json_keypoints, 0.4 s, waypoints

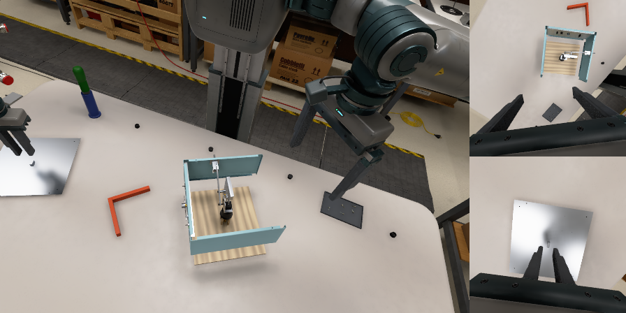R 533 -511 76, -1 0 -100, 43 -90 0, 26. L 483 329 407, 0 0 -100, -71 -71 1, 128. Base. Camera 850 228 805, -62 -11 -77, -32 94 13
{"right": {"points": [533.2, -510.1, 196.1, 522.6, -489.8, 76.0, 542.4, -531.3, 76.1]}, "left": {"points": [482.8, 329.4, 527.2, 430.1, 276.6, 407.5, 534.9, 381.1, 406.8]}, "base": [0.0, 0.0, 0.000]}

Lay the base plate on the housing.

{"right": {"points": [539.5, -509.8, 141.1, 528.8, -489.5, 21.1, 548.7, -530.9, 21.1]}, "left": {"points": [483.3, 329.6, 526.9, 430.6, 276.6, 407.4, 535.3, 381.1, 406.5]}}
